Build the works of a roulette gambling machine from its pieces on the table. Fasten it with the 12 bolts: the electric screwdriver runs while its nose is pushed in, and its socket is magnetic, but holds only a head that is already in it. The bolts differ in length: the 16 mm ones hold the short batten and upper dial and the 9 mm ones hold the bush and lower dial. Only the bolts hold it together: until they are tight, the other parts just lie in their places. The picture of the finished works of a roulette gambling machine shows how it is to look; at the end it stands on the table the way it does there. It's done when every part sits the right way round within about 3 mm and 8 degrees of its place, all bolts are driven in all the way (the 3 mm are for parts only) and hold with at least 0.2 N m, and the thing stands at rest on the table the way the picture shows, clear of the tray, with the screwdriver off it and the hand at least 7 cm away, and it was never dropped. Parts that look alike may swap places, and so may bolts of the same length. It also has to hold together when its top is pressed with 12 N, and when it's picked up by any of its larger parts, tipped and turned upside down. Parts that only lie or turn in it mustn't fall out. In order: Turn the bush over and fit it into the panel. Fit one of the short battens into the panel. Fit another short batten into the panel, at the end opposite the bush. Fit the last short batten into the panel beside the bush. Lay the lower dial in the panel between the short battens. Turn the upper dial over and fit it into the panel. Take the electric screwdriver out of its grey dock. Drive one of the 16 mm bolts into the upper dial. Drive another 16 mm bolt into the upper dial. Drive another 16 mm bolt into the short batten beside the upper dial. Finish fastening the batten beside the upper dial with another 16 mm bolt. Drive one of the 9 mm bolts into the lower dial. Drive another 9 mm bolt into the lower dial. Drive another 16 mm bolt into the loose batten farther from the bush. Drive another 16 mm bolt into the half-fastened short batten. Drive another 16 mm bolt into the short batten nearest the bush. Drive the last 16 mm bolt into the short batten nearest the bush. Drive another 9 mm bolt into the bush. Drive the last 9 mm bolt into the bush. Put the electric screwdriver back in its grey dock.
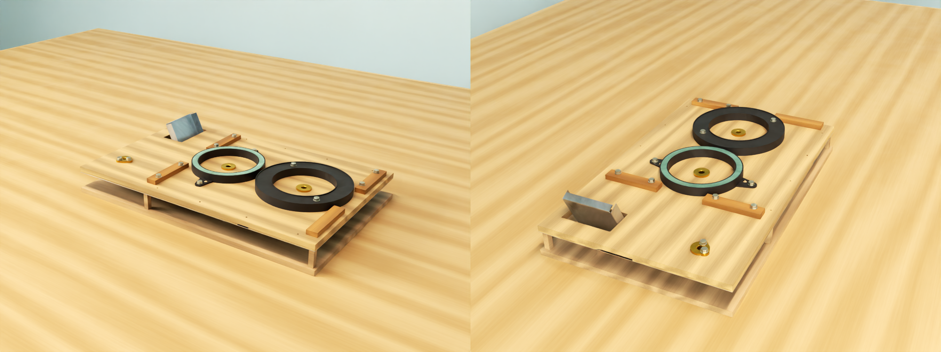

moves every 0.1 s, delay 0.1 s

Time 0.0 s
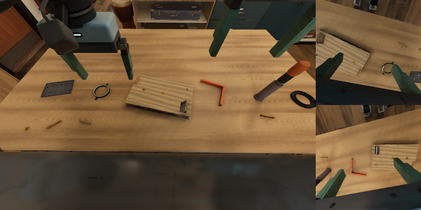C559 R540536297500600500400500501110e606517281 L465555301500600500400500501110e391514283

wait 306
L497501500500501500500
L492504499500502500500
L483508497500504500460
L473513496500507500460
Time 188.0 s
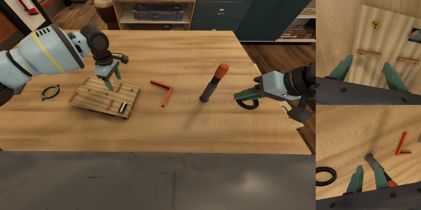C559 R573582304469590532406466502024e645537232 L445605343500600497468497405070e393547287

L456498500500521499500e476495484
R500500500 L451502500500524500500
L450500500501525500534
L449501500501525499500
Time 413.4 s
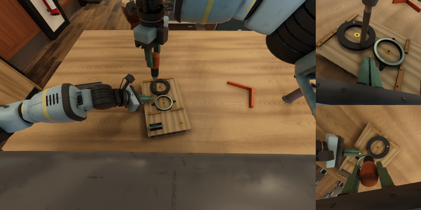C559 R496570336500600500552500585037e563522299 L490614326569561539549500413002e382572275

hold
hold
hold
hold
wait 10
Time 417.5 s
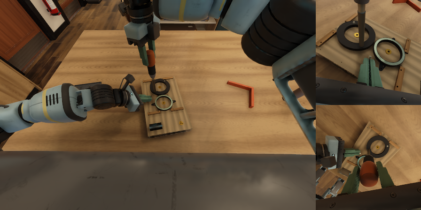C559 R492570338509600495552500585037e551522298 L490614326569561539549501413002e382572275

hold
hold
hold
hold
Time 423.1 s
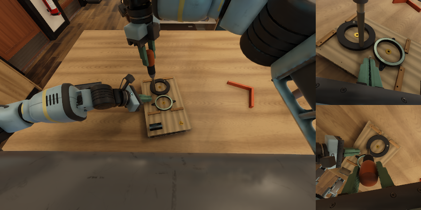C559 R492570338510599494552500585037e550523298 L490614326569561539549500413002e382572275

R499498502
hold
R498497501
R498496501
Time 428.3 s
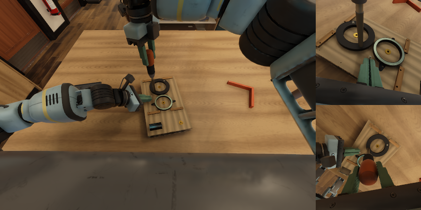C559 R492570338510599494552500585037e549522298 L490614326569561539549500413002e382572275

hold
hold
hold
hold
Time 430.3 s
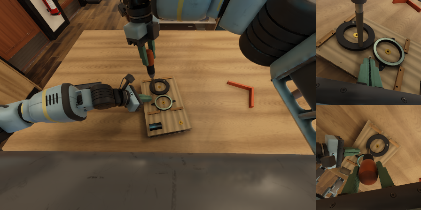C559 R492570338510599494552500585037e549522298 L490614326569561539549500413002e382572275

L500495500
L500491500
L500490500
L500490500499499499500
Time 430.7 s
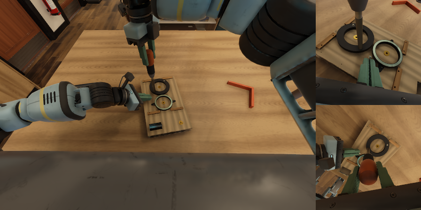C559 R492570338510599494552500585037e549522298 L490610326569561539549500413002e381570275

L499487502498497496500
L498485504495494492500
L498487507491489487500
L496491510488484481500
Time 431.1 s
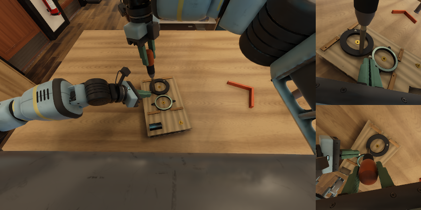C559 R492570338510599494552500585037e549522298 L490605327572556541557487419002e380571274

L495495512485482476500
L494498512484482473500
L494498512483483472500
L494497513482484472500
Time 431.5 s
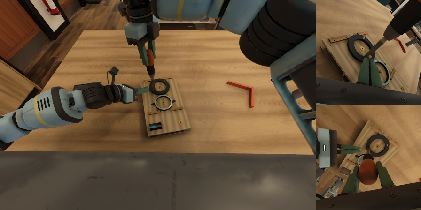C559 R492570338510599494552500585037e549522298 L487603332578538550562446444002e378581265

L494496513481486471500
L493496513481488470500
L493497513481490470500
L493498513482491471500
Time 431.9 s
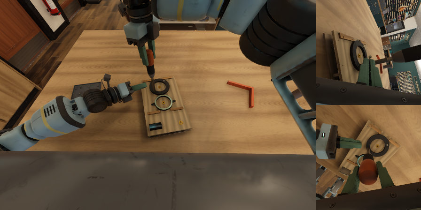C559 R492570338510599494552500585037e549522298 L484602338581518556537410476002e380589259

L493498511484493473500
L494498509486495476500
L496499507490497483500
L498500504494499490500
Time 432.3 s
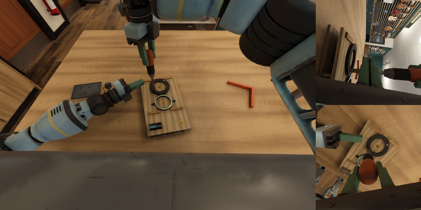C559 R492570338510599494552500585037e549522298 L482601342579501561502400499002e381590258

hold
hold
L500500500500500500500
hold
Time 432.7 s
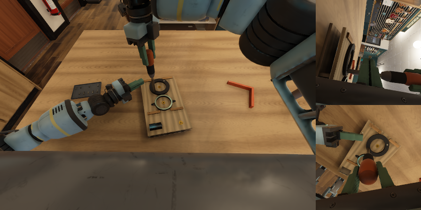C559 R492570338510599494552500585037e549522298 L482601342579500561500400500002e380589259

R499500501
hold
hold
hold
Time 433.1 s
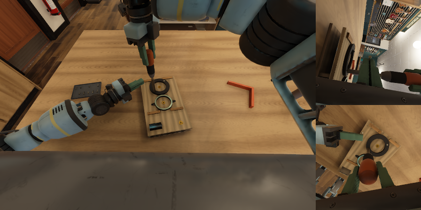C559 R492570338510599494552500585036e549522298 L482601342579500561500400500002e380589259

hold
hold
hold
hold
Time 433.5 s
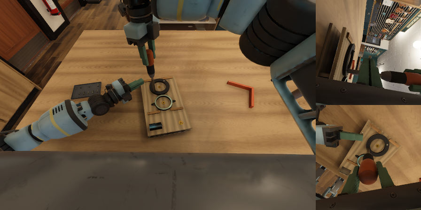C559 R492570338510599494552500585037e549522298 L482601342579500561500400500002e380589259

hold
hold
hold
hold
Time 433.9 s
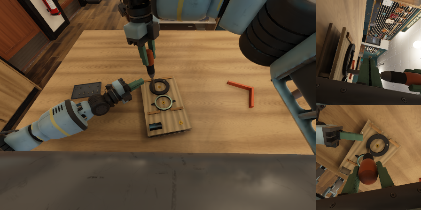C559 R492570338510599494552500585037e549522298 L482601342579500561500400500002e380589259

hold
hold
hold
hold
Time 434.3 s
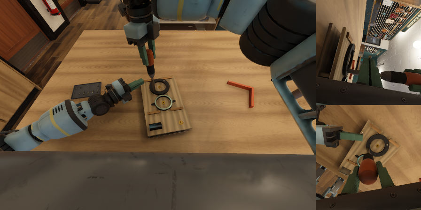C559 R492570338510599494552500585037e549522298 L482601342579500561500400500002e380589259

hold
hold
hold
hold
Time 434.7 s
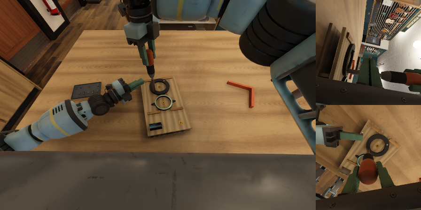C559 R492570338510599494552500585037e549522298 L482601342579500561500400500002e380589259

hold
R499501501
R499500501
hold
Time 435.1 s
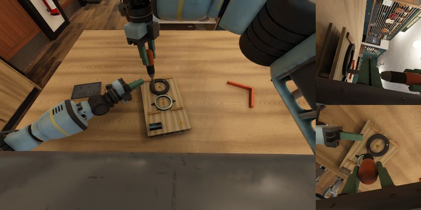C559 R492570338510599494552500585036e549522298 L482601342579500561500400500002e380589259

hold
hold
hold
hold
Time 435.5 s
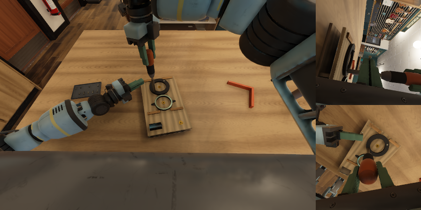C559 R492570338510599494552500585037e549522298 L482601342579500561500400500002e380589259

hold
hold
hold
hold
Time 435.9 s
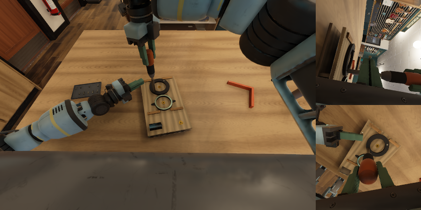C559 R492570338510599494552500585037e549522298 L482601342579500561500400500002e380589259

hold
hold
hold
hold
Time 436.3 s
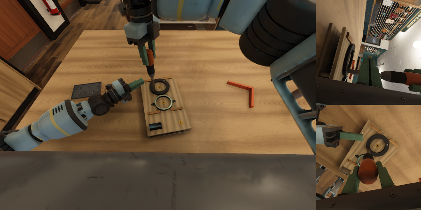C559 R492570338510599494552500585037e549522298 L482601342579500561500400500002e380589259

hold
R498501502500500501500
R496502503500500500500
R495502503500500499500
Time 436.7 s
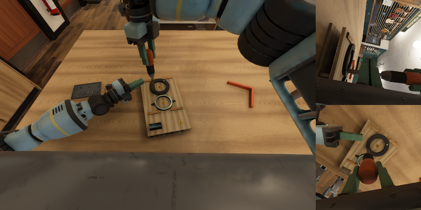C559 R491570339512599493552500585037e547523298 L482601342579500561500400500002e380589259

R495502503500500499500
R496502503500500500500
R496503502500500500500
R496502502
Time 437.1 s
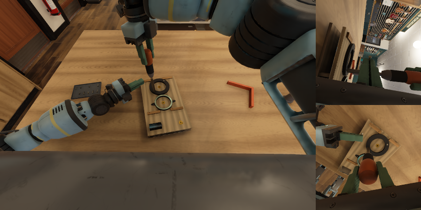C559 R490570339514599492552500585036e543523297 L482601342579500561500400500002e380589259

hold
hold
hold
hold
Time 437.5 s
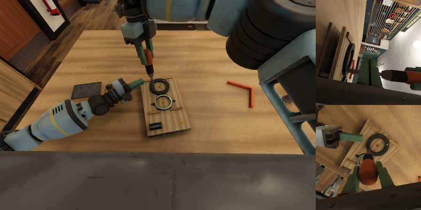C559 R490570339514599491552500585036e543523297 L482601343579500561500400500002e380589259

hold
hold
hold
hold
hold
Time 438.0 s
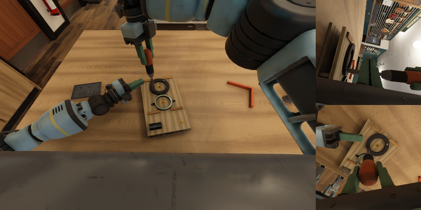C559 R490570339514599491552500585037e542523297 L482601343579500561500400500002e380589259

hold
hold
hold
hold
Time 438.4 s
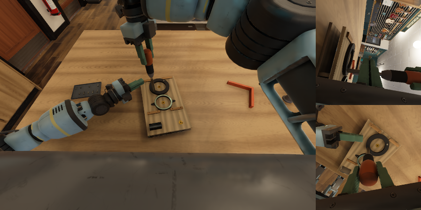C559 R490570339514599491552500585037e543523297 L482601343579500561500400500002e380589259

hold
hold
hold
hold
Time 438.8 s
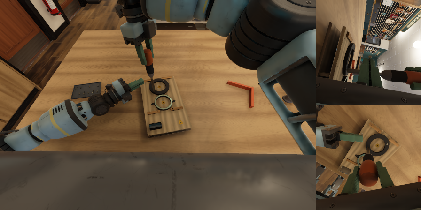C559 R490570339514599491552500585037e542523297 L482601343579500561500400500002e380589259

hold
hold
hold
R497502501
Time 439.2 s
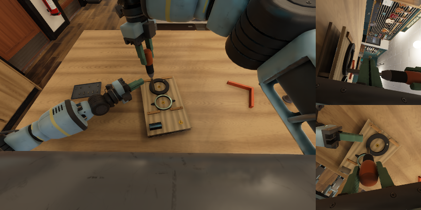C559 R490570339514599491552500585037e543523297 L482601342579500561500400500002e380589259

hold
R498501501
hold
hold
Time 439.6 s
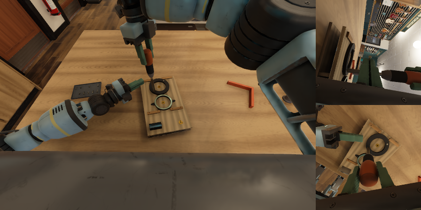C559 R490570339514599491552500585037e543523297 L482601343579500561500400500002e380589259

hold
hold
hold
hold
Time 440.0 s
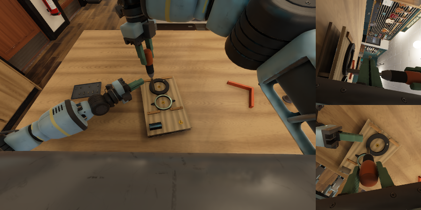C559 R490570339514599491552500585037e542523297 L482601342579500561500400500002e380589259

hold
hold
R498502501
R498501501
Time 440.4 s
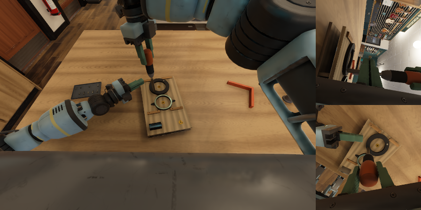C559 R490570339514599491552500585037e542523297 L482601342579500561500400500002e380589259

hold
hold
hold
hold
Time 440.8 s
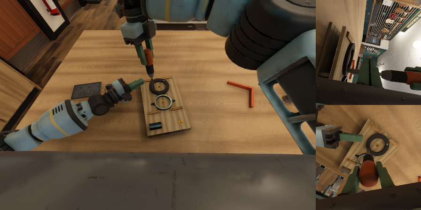C559 R490570339514599491552500585037e543523297 L482601342579500561500400500002e380589259

hold
hold
hold
hold
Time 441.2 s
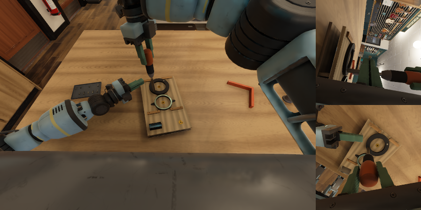C559 R490570339514599491552500585037e543523297 L482601342579500561500400500002e380589259

hold
hold
R498501501
hold
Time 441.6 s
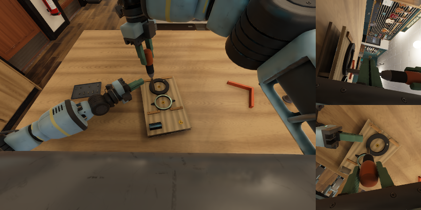C559 R490570339514599491552500585037e543523297 L482601342579500561500400500002e380589259

hold
hold
hold
hold
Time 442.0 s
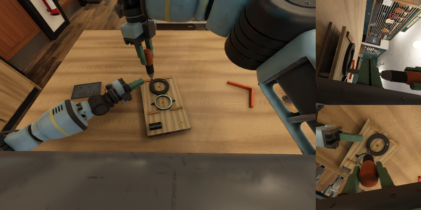C559 R490570339514599491552500585037e542523297 L482601342579500561500400500002e380589259

hold
hold
hold
hold
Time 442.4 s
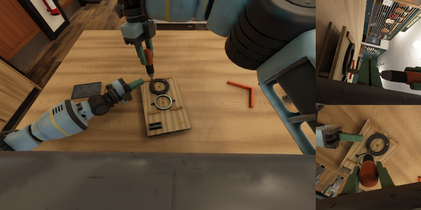C559 R490570339514599491552500585037e542523297 L482601342579500561500400500002e380589259

R499501500501500502500
R500500500501500503500
R501500500501500503500
R502500499502500504500
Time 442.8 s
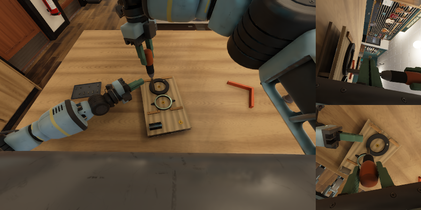C559 R491570339513599492552500585037e545523297 L482601342579500561500400500002e380589259

R503500498502500504500
R503500498502500504500
R504500498502500504500
R503501497503500505500
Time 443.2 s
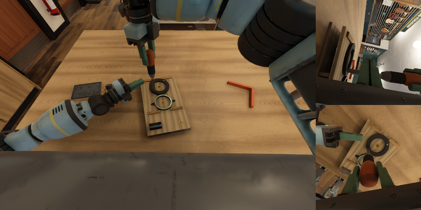C559 R492570338509599494552500585037e551523298 L482601342579500561500400500002e380589259

R503501497503500505500
R504500497502500504500
R504500497502500504500
R504500497502500504500
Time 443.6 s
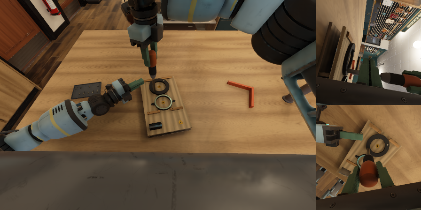C559 R494570337505600498552500585037e558522299 L482601343579500561500400500002e380589259

R504501498501500504500
R503500498501500503500
R502500498501500502500
R502500498501500502500
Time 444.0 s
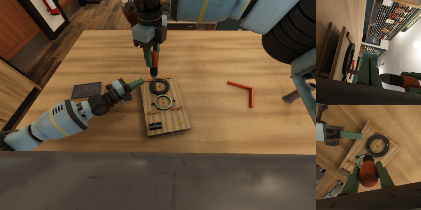C559 R495570336502600500552499585037e561522299 L482601342579500561500400500002e381589259

hold
hold
hold
hold
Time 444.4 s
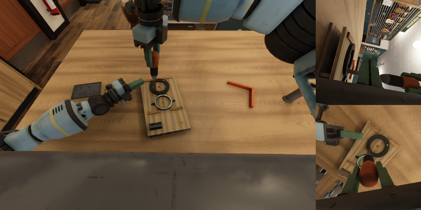C559 R495570336501600500552499585037e562522299 L482601342579500561500400500002e381589259

hold
hold
hold
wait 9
R501501499
